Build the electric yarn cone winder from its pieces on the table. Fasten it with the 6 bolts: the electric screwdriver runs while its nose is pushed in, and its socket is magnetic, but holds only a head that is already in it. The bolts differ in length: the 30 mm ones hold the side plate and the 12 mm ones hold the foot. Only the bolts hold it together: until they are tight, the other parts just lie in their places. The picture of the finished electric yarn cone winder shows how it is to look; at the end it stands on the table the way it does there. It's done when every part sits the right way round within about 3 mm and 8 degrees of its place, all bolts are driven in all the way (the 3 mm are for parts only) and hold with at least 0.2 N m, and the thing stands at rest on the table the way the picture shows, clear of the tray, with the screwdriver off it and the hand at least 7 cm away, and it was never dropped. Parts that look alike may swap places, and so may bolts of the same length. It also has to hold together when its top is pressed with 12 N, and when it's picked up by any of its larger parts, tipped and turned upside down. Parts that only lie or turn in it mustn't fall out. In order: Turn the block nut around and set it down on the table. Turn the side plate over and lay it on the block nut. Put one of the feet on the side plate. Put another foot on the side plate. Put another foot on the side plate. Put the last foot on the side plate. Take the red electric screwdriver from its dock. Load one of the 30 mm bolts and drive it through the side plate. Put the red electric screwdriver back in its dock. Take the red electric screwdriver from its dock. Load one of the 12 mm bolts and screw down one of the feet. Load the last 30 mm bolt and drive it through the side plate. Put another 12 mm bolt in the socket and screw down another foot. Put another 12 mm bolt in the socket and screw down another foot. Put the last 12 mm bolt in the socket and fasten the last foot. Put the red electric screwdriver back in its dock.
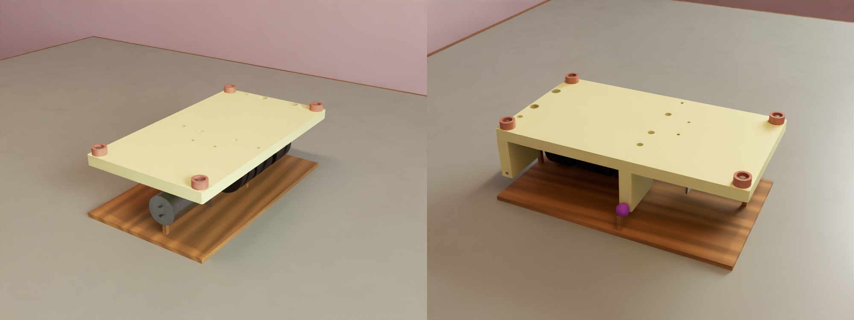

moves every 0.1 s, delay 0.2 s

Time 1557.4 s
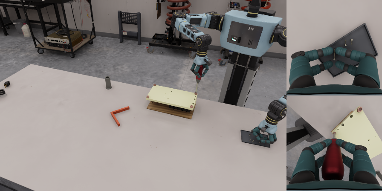C536 R587671540503600498409502458008t519487629i519511628m481510628r481489628e559609612 L664729454485598488436500577004t519510609i519490609m481489609r481510609e733645496

Ri502489495m502491496r502512494
Ri502489495m502491496r502512494
Ri502489495m502491496r502512494
R500501501i502489495m502491496r502512494
Ri502489495m502491496r502512495
Ri502489495m502491496r502512495
Ri502489495m502491496r502512495
Ri502489495m502491496r502512494
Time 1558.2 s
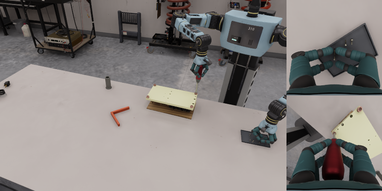C536 R587671540504600498409502458008t519487629i519511628m481510627r481489628e559609613 L664729454485598488436500577004t519510609i519490609m481489609r481510609e733645496

Ri502489495m502491496r502512494
Ri502489494m502491495r502512494
Ri502489495m502491496r502512494
R500499501i502489495m502491496r502511495
R500497501i502489495m502491496r502511494
R500495501i502489495m502491496r502512494
Ri502489495m502491496r502512494
Ri502489495m502491496r502512494
Ri502489495m502491496r502512494
Ri502489495m502491496r502512494
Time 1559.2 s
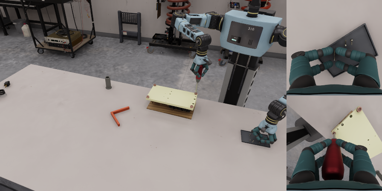C536 R587671540503600498409502458008t519487629i519511628m481510627r481489628e559609613 L664729454485598488436500577004t519510609i519490609m481489609r481510609e733645496

Ri502489495m502491496r502512494
Ri502489495m502491496r502512494
Ri502489495m502491496r502512494
Ri502489495m502491496r502512494
Ri502489495m502491496r502512494
Ri502489495m502491496r502512494
Ri502489495m502491496r502512494
Ri502489495m502491496r502512494
Ri502489495m502491496r502512494
Ri502489495m502491496r502512494
Ri502489495m502491496r502512494
Ri502489495m502491496r502512494
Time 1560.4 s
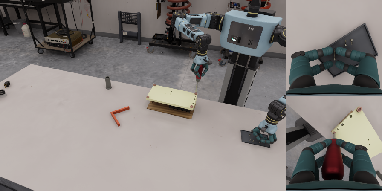C536 R587670540503600498409502458008t519487629i519511628m481510627r481489628e559609613 L664729454485598488436500577004t519510609i519490609m481489609r481510609e733645496

Ri502489495m502491496r502512494
Ri502489495m502491496r502512494
Ri502489495m502491496r502512494
Ri502489495m502491496r502512494
Ri502489495m502491496r502512494
Ri502489495m502491496r502512494
Ri502489495m502491496r502512494
Ri502489495m502491496r502512494
Ri502489495m502491496r502512495
Ri502489495m502491496r502512495
Ri502489495m502491496r502512494
Ri502489495m502491496r502512494
Ri502489495m502491496r502512494
Ri502489495m502491496r502512494
Ri502489495m502491496r502512494
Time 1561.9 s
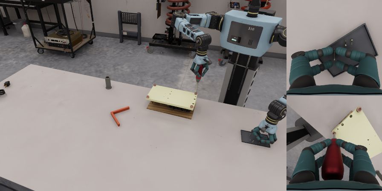C536 R587670540503600498409502458008t519487629i519511628m481510627r481489628e559609613 L664729454485598488436500577004t519510609i519490609m481489609r481510609e733645496

Ri502489495m502491496r502512494
Ri502489495m502491496r502512494
Ri502489495m502491496r502512494
Ri502489495m502491496r502512494
Ri502489495m502491496r502512494
Ri502489495m502491496r502512494
Ri502489495m502491496r502512494
Ri502489495m502491496r502512494
Ri502489495m502491496r502512494
Ri502489495m502491496r502512494
Ri502489495m502491496r502512494
Ri502489495m502491496r502512494
Ri502489495m502491496r502512494
Ri502489495m502491496r502512494
Ri502489495m502491496r502512494
Ri502489495m502491496r502512494
Ri502489495m502491496r502512494
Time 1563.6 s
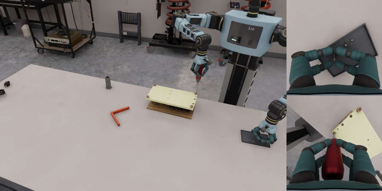C536 R587670540503600498409502458008t519487629i519511628m481510627r481489628e559609613 L664729454485598488436500577004t519510609i519490609m481489609r481510609e733645496

Ri502489495m502491496r502512494
Ri502489495m502491496r502512494
Ri502489495m502491496r502512494
Ri502489495m502491496r502512494
Ri502489495m502491496r502512494
Ri502489495m502491496r502512494
Ri502489495m502491496r502512494
Ri502489495m502491496r502512494
Ri502489495m502491496r502512494
Ri502489495m502491496r502512494
Ri502489495m502491496r502512494
Ri502489495m502491496r502512494
Ri502489495m502491496r502512494
Ri502489495m502491496r502512494
R501499502i502489495m502491496r502512494
Ri502489495m502491496r502512494
R502500502i502489495m502491496r502512494
Ri502489495m502491496r502512494
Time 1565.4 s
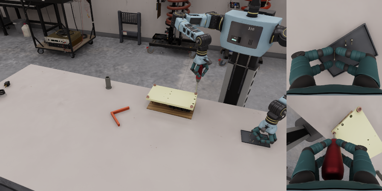C536 R587671540503600498409502458008t519487629i519511628m481510627r481489628e559609613 L664729454485598488436500577004t519510609i519490609m481489609r481510609e733645496

R501501502i502489495m502491496r502512494
R501501502i502489495m502491496r502512494
R500501502i502489495m502491496r502512494
R500501501i502489495m502491496r502512494
Ri502489495m502491496r502512494
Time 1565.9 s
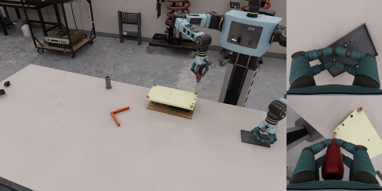C536 R587671540504600498409502458008t519487629i519511628m481510627r481489628e559609613 L664729454485598488436500577004t519510609i519490609m481489609r481510609e733645496

R500500501i502489495m502491496r502512494
Ri502489495m502491496r502512494
Ri502489495m502491496r502512494
Ri502489495m502491496r502512494
Ri502489495m502491496r502512494
Ri502489495m502491496r502512494
Ri502489495m502491496r502512494
Ri502489495m502491496r502512494
Ri502489495m502491496r502512494
Ri502489495m502491496r502512494
Ri502489495m502491496r502512494
Ri502489495m502491496r502512494
Ri502489495m502491496r502512494
Ri502489495m502491496r502512494
Ri502489495m502491496r502512494
Ri502489495m502491496r502512494
Ri502489495m503491496r502512494
Ri502489495m503491496r502512494
Ri502489495m503491496r502512494
Ri503489495m503491496r502512494
Ri503489495m503491496r503512494
Ri503489495m503491496r503512494
Ri503489495m503491496r503512494
Ri503489495m503491496r503512494
Ri503489495m503491496r503512494
Ri503489495m503491496r503512494
Ri503489495m503491496r503512494
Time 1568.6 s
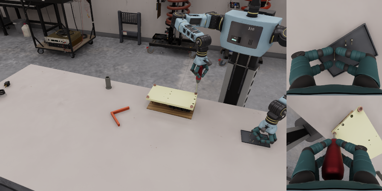C536 R587672540503600498409502458008t519487629i519511628m481510627r481489628e559609612 L664729454485598488436500577004t519510609i519490609m481489609r481510609e733645496

Ri503489495m503491496r503512494
Ri503489495m503491496r503512494
Ri503489495m503491496r503512494
Ri503489495m503491496r503512494
Ri503489495m503491496r503512494
Ri503489495m503491496r503512494
Ri503489495m503491496r503512494
Ri503489495m503491496r503512494
Ri503489495m503491496r503512494
Ri503489495m503491496r503512494
Ri503489495m503491496r503512494
Ri503489495m503491496r503512494
Ri503489495m503491496r503512494
Ri503489495m503491496r503512494
Ri503489495m503491496r503512494
Ri503489495m503491496r503512494
Ri503489495m503491496r503512494
Ri503489495m503491496r503512494
Ri503489495m503491496r503512494
Ri503489495m503491496r503512494
Ri503489495m503491496r503512494
Ri503489495m503491496r503512494
Ri503489495m503491496r503512494
Ri503489495m503491496r503512494
Ri503489495m503491496r503512494
Ri503489495m503491496r503512494
Ri503489495m503491496r503512494
Ri503489495m503491496r503512494
Ri503489495m503491496r503512494
Ri503489495m503491496r503512494
Ri503489495m503491496r503512494
Ri503489495m503491496r503512494
Ri503489495m503491496r503512494
Ri503489495m503491496r503512494
R500499501i503489495m503491496r503512494
R500500501i503489495m503491496r503512494
R500501501i503489495m503491496r503512494
R500501502i503489495m503491496r503512494
R500501502i503489495m503491496r503512494
R500501502i503489495m503491496r503512494
Ri503489495m503491496r503512494
R501500502i503489495m503491496r503512494
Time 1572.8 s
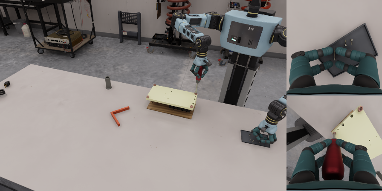C536 R587673540503600498409502458008t519487629i519511628m481510627r481489628e559610613 L664729454485598488436500577004t519510609i519490609m481489609r481510609e733645496

Ri503489495m503491496r503512494
Ri503489495m503491496r503512494
Ri503489495m503491496r503512494
Ri503489495m503491496r503512494
Ri503489495m503491496r503512494
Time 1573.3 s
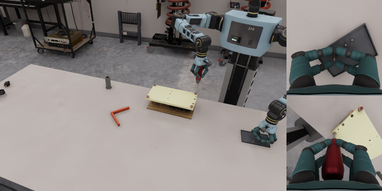C536 R587673540503600498409502458008t519487629i519511628m481510627r481489628e559610613 L664729454485598488436500577004t519510609i519490609m481489609r481510609e733645496

Ri503489495m503491496r503512494
Ri503489495m503491496r503512494
Ri503489495m503491496r503512494
Ri503489495m503491496r503512494
Ri503489495m503491496r503512494
Ri503489495m503491496r503512494
Ri503489495m503491496r503512494
Ri503489495m503491496r503512494
Ri503489495m503491496r503512494
Ri503489495m503491496r503512494
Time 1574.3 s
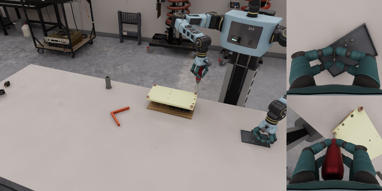C536 R587673540503600498409502458008t519487629i519511628m481510627r481489628e559610613 L664729454485598488436500577004t519510609i519490609m481489609r481510609e733645496

Ri503489495m503491496r503512494
Ri503489495m503491496r503512494
Ri503489495m503491496r503512494
Ri503489495m503491496r503512494
Ri503489495m503491496r503512494
Ri503489495m503491496r503512494
Ri503489495m503491496r503512494
Ri503489495m503491496r503512494
Ri503489495m503491496r503512494
Ri503489495m503491496r503512494
Ri503489495m503491496r503512494
Ri503489495m503491496r503512494
Ri503489495m503491496r503512494
Ri503489495m503491496r503512494
Ri503489495m503491496r503512494
Ri503489495m503491496r503512494
Ri503489495m503491496r503512494
Ri503489495m503491496r503512494
Ri503489495m503491496r503512494
Ri503489495m503491496r503512495
Ri503489495m503491496r503512495
Rt499505498i503489495m503491496r503512494
Ri503489495m503491496r503512494
Ri503489495m503491496r503512494
R500501501i503489495m503491496r503512494
R500503501i503489495m503491496r503512494
R500504501i503489495m503491496r503512495
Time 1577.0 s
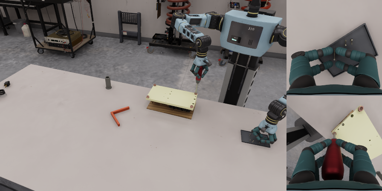C536 R587673540503600498409502458008t519487629i519511628m481510627r481489628e559610613 L664729454485598488436500577004t519510609i519490609m481489609r481510609e733645496

R500505501i503489495m503491496r503511495
Ri503489495m503491496r503511495
Ri503489495m503491496r503511495
R500504502i503489495m503491496r503511495
R500504502i503489495m503491496r503511495
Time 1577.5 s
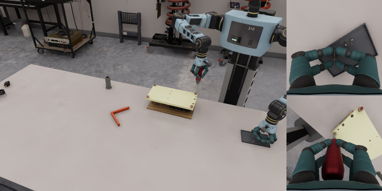C536 R587674540503600498409502458008t519487629i519511628m481510627r481489628e559610612 L664729454485598488436500577004t519510609i519490609m481489609r481510609e733645496

R500504502i503489495m503491496r503511495
R500504501i503489495m503491496r503511495
R500505501i503489495m503491496r503511495
Ri503489495m503491496r503511495
Ri503489495m503491496r503511495
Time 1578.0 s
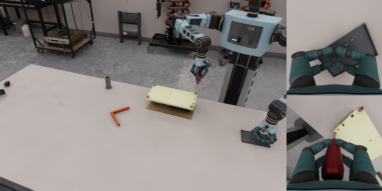C536 R587674540503600498409502458008t519487629i519511628m481510627r481489628e559610612 L664729454485598488436500577004t519510609i519490609m481489609r481510609e733645496

Ri503489495m503491496r503511495
Ri503489495m503491496r503511495
R500505502i503489495m503491496r503511495
Ri503489495m503491496r503511495
Ri503489495m503491496r503511495
